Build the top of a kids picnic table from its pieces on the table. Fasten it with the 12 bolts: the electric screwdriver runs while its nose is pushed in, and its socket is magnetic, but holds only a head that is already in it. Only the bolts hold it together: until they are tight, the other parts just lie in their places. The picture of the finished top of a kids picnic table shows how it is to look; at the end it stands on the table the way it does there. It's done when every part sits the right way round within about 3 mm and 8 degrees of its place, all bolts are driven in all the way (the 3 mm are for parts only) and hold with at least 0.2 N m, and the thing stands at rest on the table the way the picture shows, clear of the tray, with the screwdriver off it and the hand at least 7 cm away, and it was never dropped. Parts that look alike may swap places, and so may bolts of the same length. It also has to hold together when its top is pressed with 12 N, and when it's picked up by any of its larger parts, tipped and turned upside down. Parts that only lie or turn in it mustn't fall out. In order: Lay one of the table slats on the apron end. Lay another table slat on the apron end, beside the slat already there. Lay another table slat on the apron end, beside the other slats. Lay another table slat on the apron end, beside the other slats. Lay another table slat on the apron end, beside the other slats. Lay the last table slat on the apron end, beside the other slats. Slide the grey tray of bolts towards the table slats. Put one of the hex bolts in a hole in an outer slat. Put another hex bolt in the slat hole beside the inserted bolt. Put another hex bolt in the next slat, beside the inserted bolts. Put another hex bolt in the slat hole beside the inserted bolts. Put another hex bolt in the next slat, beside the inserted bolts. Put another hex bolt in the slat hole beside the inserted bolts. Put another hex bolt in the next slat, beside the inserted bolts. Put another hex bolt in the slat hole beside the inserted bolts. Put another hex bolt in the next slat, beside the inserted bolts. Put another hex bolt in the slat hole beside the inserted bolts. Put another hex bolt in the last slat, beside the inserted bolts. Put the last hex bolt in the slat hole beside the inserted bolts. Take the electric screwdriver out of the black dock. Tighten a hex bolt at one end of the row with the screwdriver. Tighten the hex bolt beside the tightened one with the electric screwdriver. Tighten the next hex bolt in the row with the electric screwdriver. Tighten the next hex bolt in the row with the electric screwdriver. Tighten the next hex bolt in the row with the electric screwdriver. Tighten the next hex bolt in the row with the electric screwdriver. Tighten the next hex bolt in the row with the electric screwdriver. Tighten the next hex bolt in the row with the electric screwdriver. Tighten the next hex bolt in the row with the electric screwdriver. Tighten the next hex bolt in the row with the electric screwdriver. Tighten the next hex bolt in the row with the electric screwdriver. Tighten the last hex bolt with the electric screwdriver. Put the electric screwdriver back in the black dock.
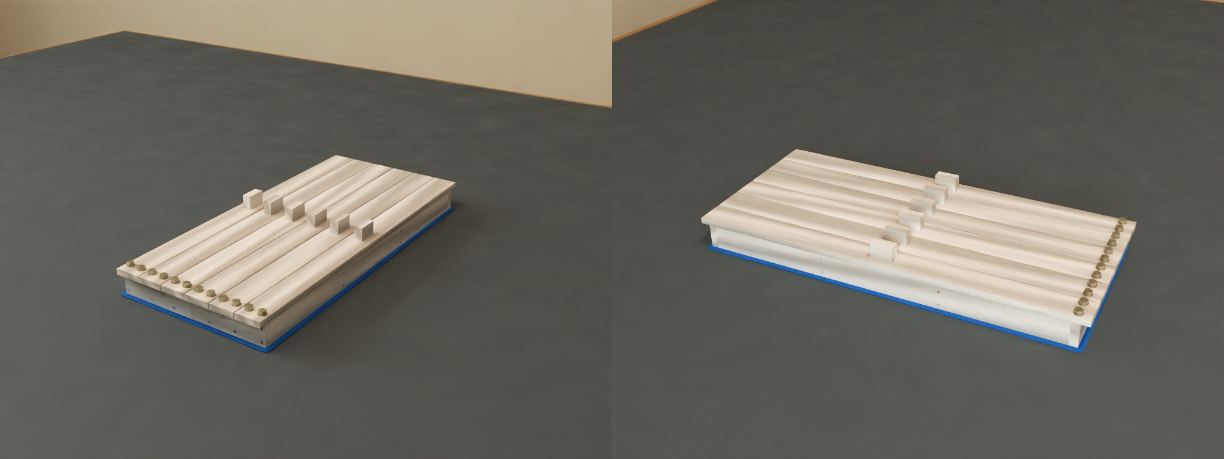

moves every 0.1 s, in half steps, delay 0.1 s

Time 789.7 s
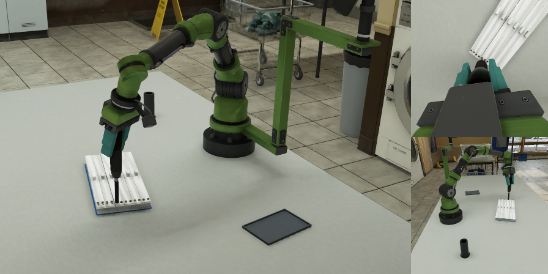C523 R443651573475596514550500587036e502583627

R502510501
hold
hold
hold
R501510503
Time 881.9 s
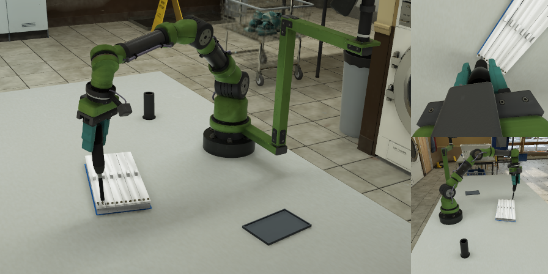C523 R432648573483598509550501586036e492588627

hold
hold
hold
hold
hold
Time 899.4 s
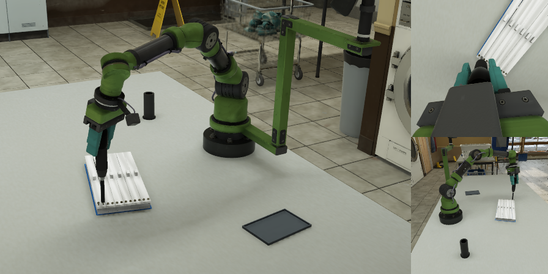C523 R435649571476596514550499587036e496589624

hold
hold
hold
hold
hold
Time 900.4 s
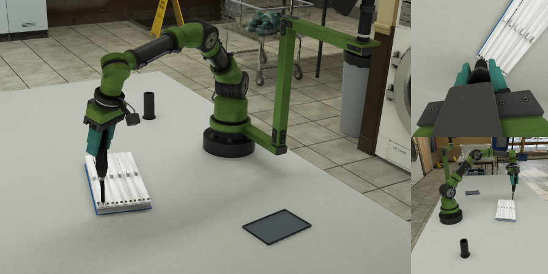C523 R435649571476596514550499587036e496589624

hold
hold
hold
hold
hold
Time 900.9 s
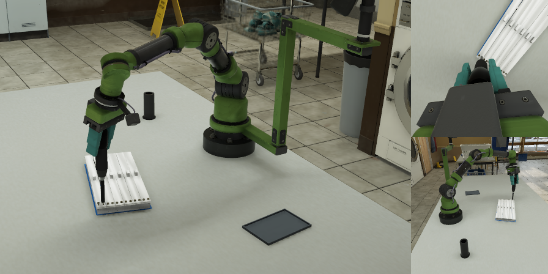C523 R435649571476596514550499587036e496589624

hold
hold
hold
hold
hold
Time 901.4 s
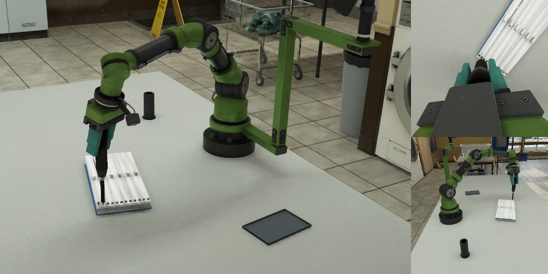C523 R435649571476596514550499587036e496589624

hold
hold
hold
hold
hold
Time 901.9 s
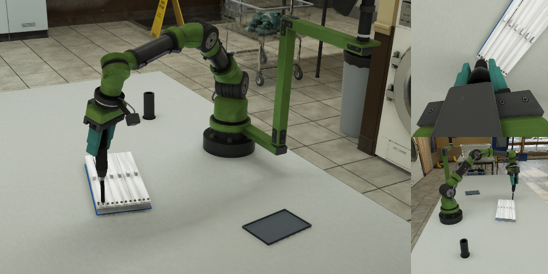C523 R435649571476596514550499587036e496589624

hold
hold
hold
hold
hold
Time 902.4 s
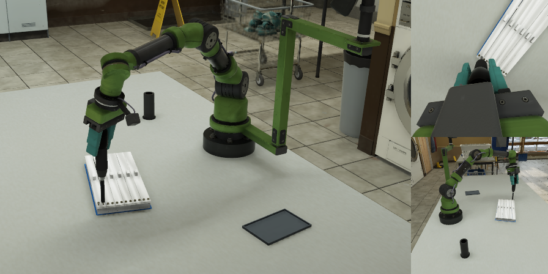C523 R435649571476596514550499587036e496589624

hold
hold
hold
hold
hold
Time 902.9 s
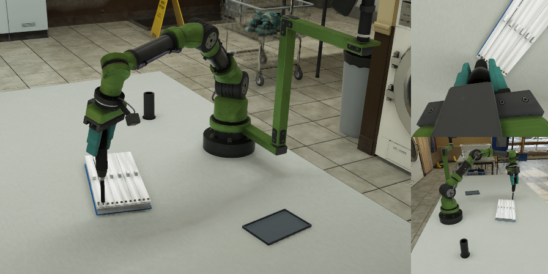C523 R435649571476596514550499587036e496589624

hold
hold
hold
hold
hold
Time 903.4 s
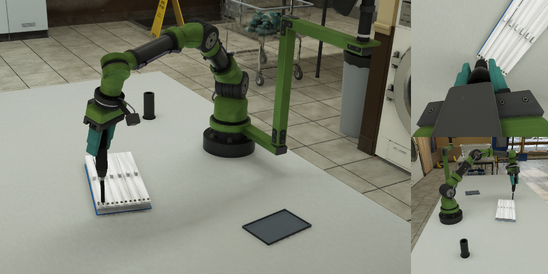C523 R435649571476596514550499587036e496589624

hold
hold
hold
hold
hold
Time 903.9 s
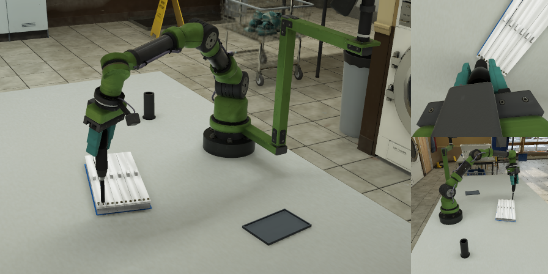C523 R435649571476596514550499587036e496589624

hold
hold
hold
hold
hold
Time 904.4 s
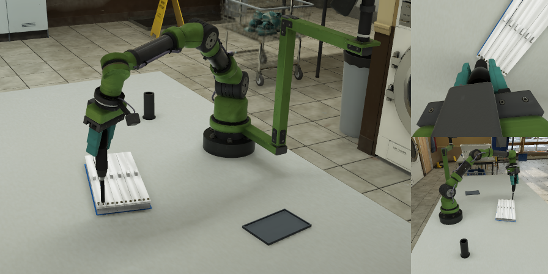C523 R435649571476596514550499587036e496589624

hold
hold
hold
hold
hold
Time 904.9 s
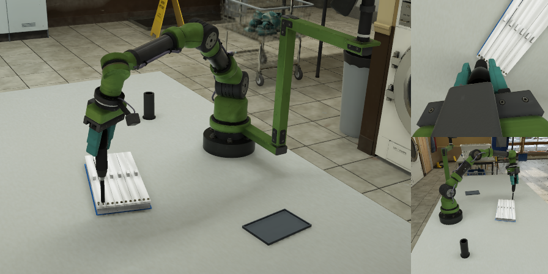C523 R435649571476596514550499587036e496589624

hold
hold
hold
hold
hold
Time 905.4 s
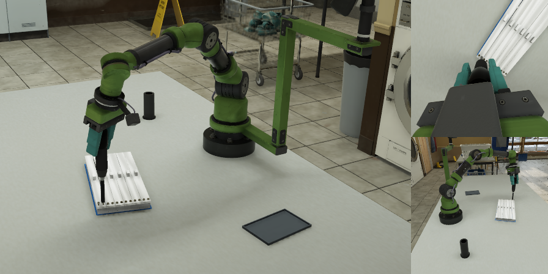C523 R435649571476596514550499587036e496589624

hold
hold
hold
hold
R501506503498500499500
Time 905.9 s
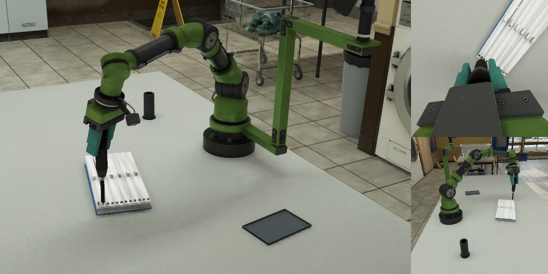C523 R435649571476596514550499587036e496589624

R500504504497500498500
R498504506495500497500
R497504508493500496500
R496502510493500496500
R496500510493500496500
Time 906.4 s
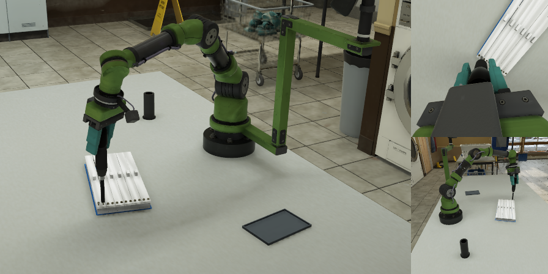C523 R434649572478597511550502587036e496587626

R497502508492500497500
R498502506
R498500503497500498500
hold
hold
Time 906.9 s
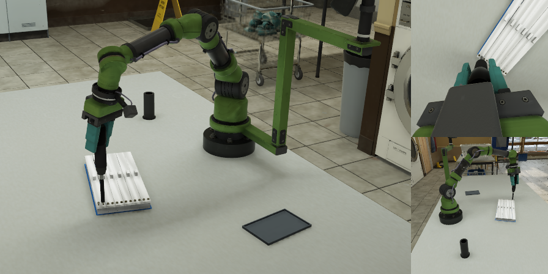C523 R433649574480598506550505586036e495584629

R500500500
hold
hold
hold
hold
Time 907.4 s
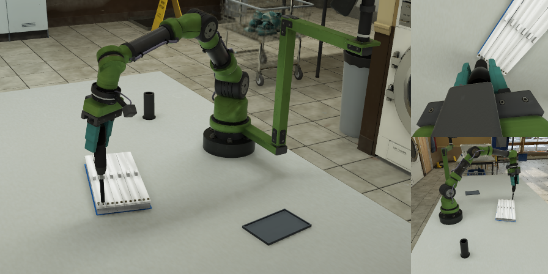C523 R433649574480598505550505586036e495584630

hold
hold
hold
hold
hold
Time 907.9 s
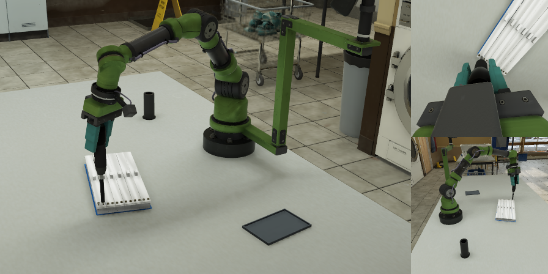C523 R433649574480598505550505586036e495584630

hold
hold
hold
hold
hold
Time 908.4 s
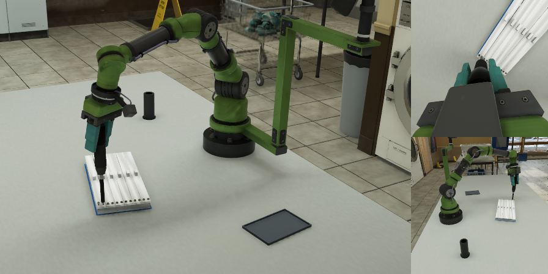C523 R433649574480598505550505586036e495584630

hold
hold
hold
hold
hold
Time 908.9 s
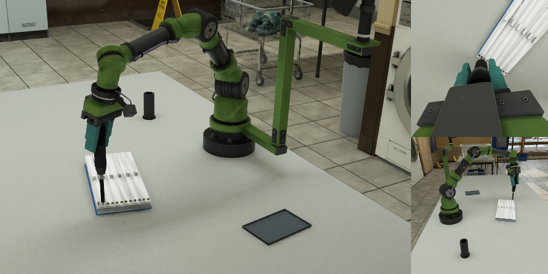C523 R433649574480598505550505586036e495584630

hold
hold
hold
hold
hold
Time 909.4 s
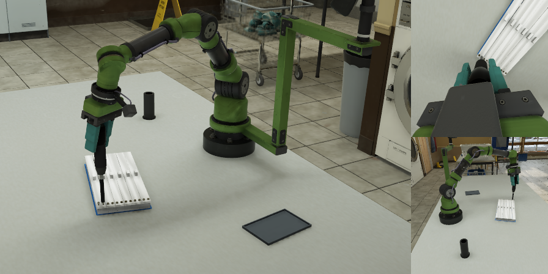C523 R433649574480598505550505586036e495584630

hold
hold
hold
hold
hold
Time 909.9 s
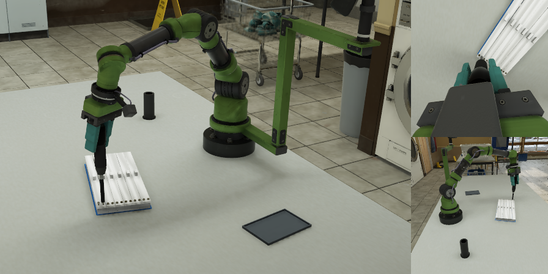C523 R433649574480598505550505586036e495584630

hold
hold
hold
hold
hold
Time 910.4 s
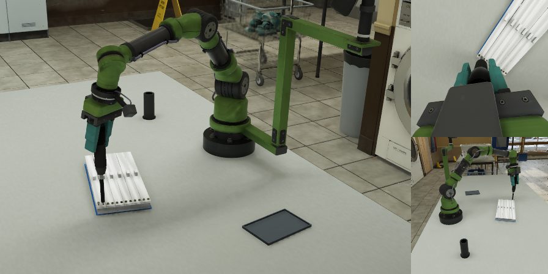C523 R433649574480598505550505586036e495584630

hold
hold
hold
hold
hold
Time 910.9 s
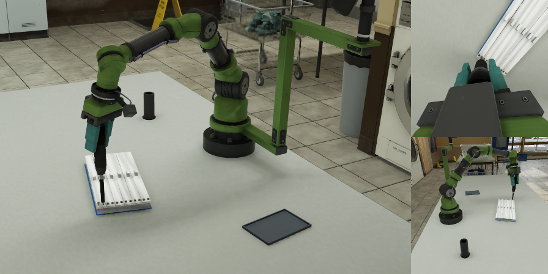C523 R433649574480598505550505586036e495584630

hold
hold
hold
hold
hold
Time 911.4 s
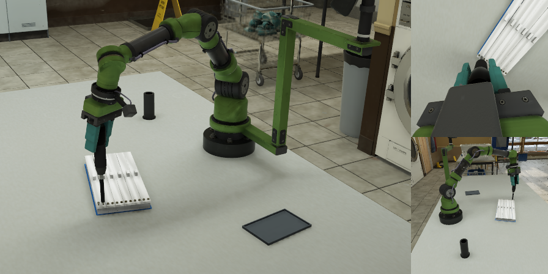C523 R433649574480598505550505586036e495584630

hold
hold
hold
hold
hold
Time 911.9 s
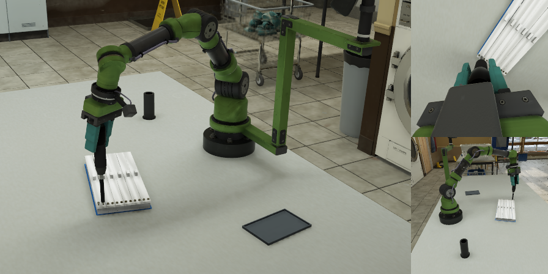C523 R433649574480598505550505586036e495584630

hold
hold
hold
R501500498
R502500497
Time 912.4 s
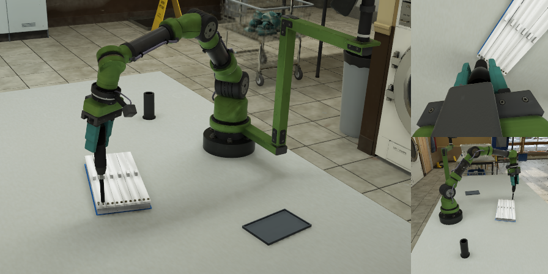C523 R433649574480598505550505586036e495584630

R503500495502500501500
R503500492504500500500
R504500490
R503500492502500501500
R504500490503500502500
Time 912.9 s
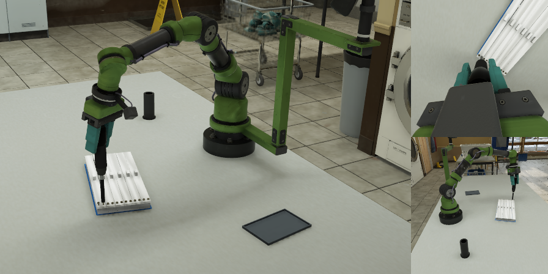C523 R434649572479597509550503587036e495586627

R500498493503500502500
R503498492503500502500
R503498492503500502500
hold
hold
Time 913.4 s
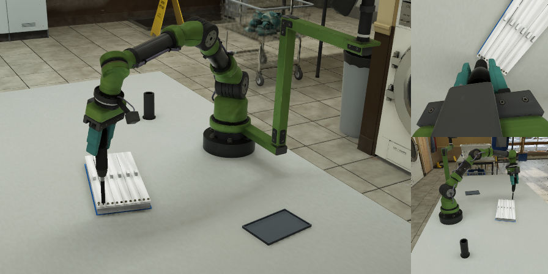C523 R435649571477596513550500587036e496589624

hold
hold
hold
hold
hold
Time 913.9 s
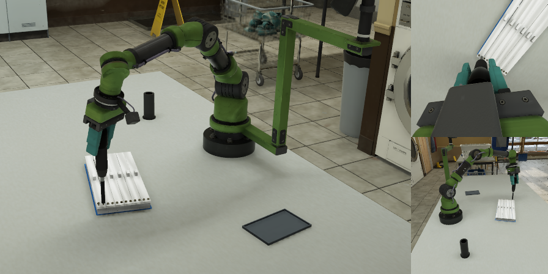C523 R435649571477596513550500587036e496589624

hold
hold
hold
hold
hold
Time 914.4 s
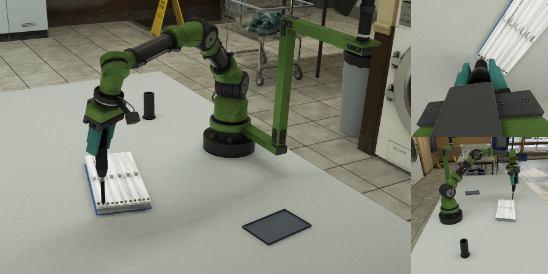C523 R435649571477596513550500587036e496589624

hold
hold
hold
hold
hold
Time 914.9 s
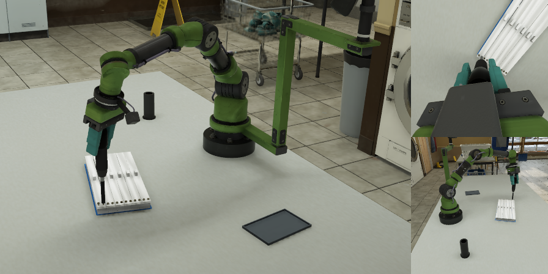C523 R435649571477596513550500587036e496589624

hold
hold
hold
hold
hold
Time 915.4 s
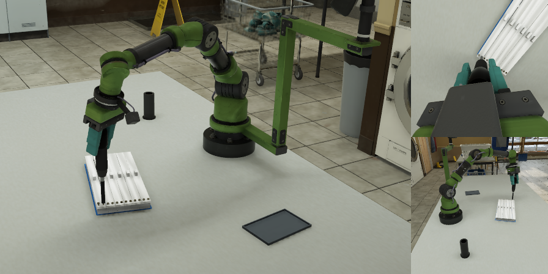C523 R435649571477596513550500587036e495589624

hold
hold
hold
hold
hold
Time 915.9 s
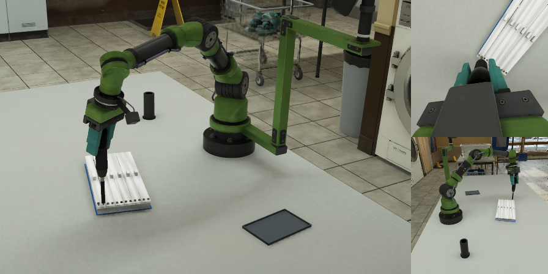C523 R435649571477596513550500587036e495589624

hold
hold
hold
hold
hold
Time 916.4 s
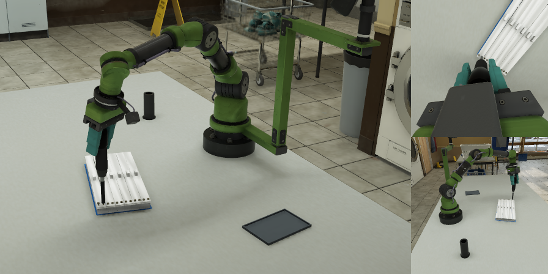C523 R435649571477596513550500587036e495589624

hold
hold
hold
hold
hold
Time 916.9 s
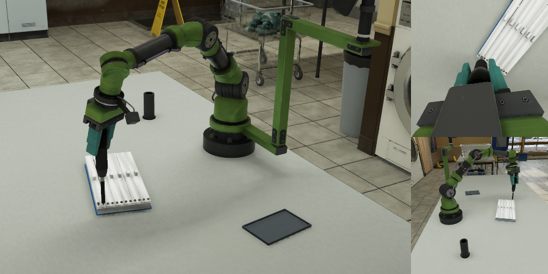C523 R435649571477596513550500587036e495589624

hold
hold
hold
hold
hold
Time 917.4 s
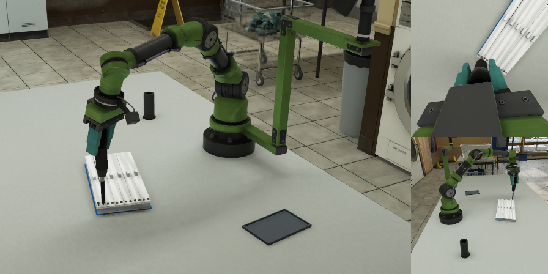C523 R435649571477597513550500587036e495589624

hold
hold
hold
hold
hold
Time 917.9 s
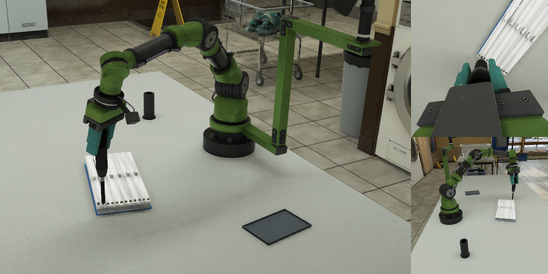C523 R435649571477597513550500587036e495589624

hold
hold
hold
hold
hold
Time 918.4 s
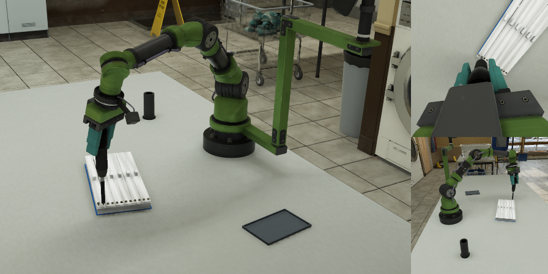C523 R435649571477597513550500587036e495589624

hold
hold
hold
hold
R500500500
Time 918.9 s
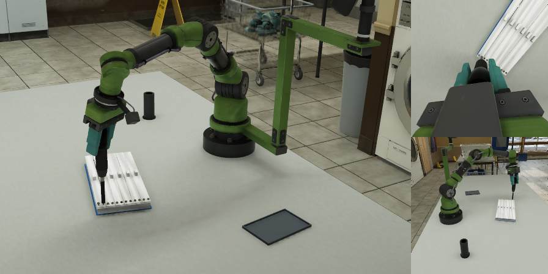C523 R435649571477597513550500587036e495589624

R500502500
R502504501
R502506501
R503510499
hold
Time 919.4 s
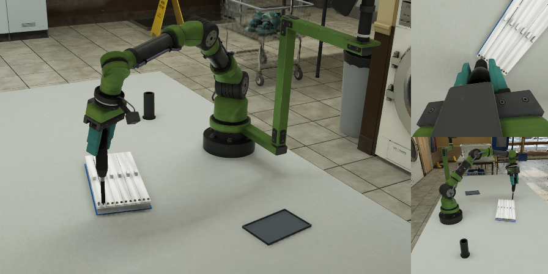C523 R435650571477596513550501587036e496588625

R500510500
hold
hold
hold
hold
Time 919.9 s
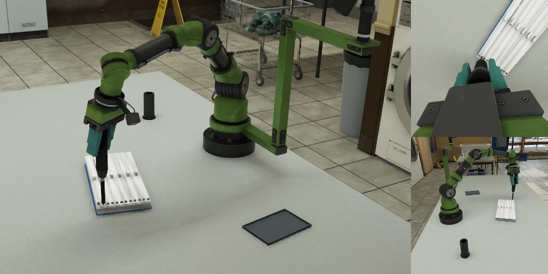C523 R435650571477596513550501587036e496588625

hold
hold
hold
hold
hold
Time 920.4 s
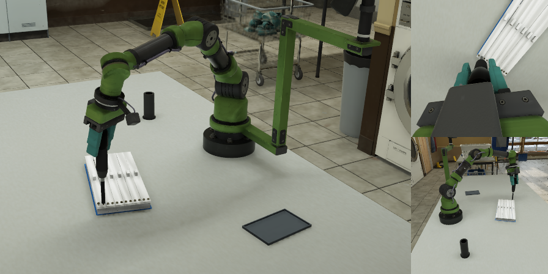C523 R435650571477596513550501587036e496588625

hold
hold
hold
hold
hold
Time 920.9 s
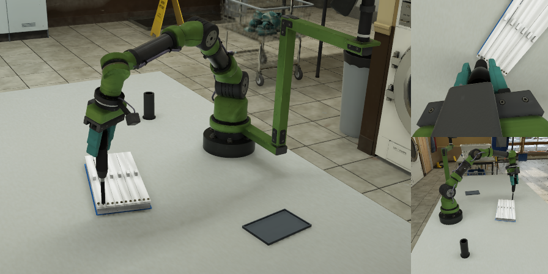C523 R435650571477596513550501587036e496588625

hold
hold
hold
hold
hold
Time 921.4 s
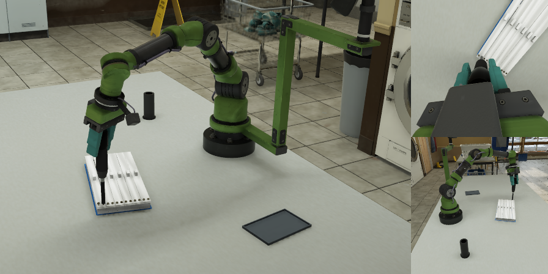C523 R435650571477596513550501587036e496588625

hold
hold
hold
hold
hold
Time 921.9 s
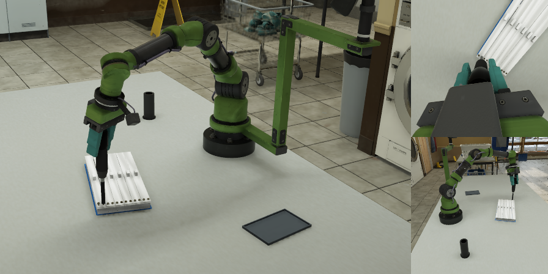C523 R435650571477596513550501587036e496588625

hold
hold
hold
hold
R500508500
